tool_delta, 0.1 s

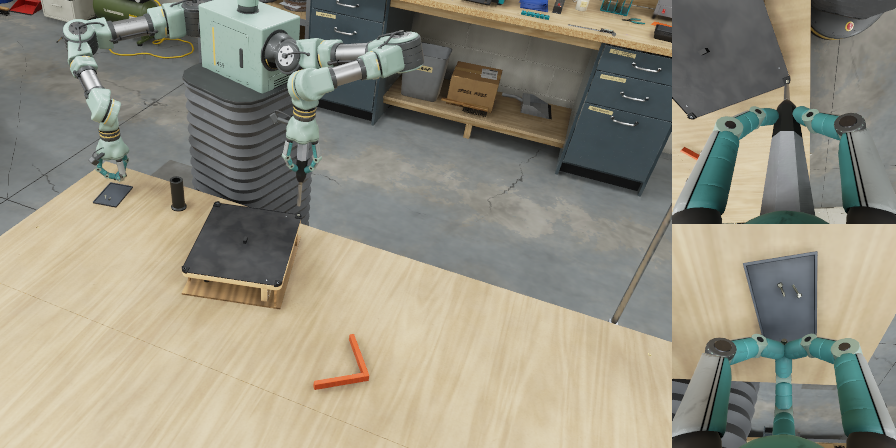R -605 1112 1595, 0 100 0, -66 0 75, 0, tips 0 -8 133, 7 4 133, -7 4 133. L -28 898 1407, -3 100 0, -3 0 100, 22, tips 0 20 145, 12 -8 146, -19 -12 146. Base. Camera 1162, 5 61 79, 100 -8 0

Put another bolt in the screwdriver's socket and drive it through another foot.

R496491486506496486500t500503498i495497496m505497497 L519508495497511498485t502486493i474508484m527514482 B500500500
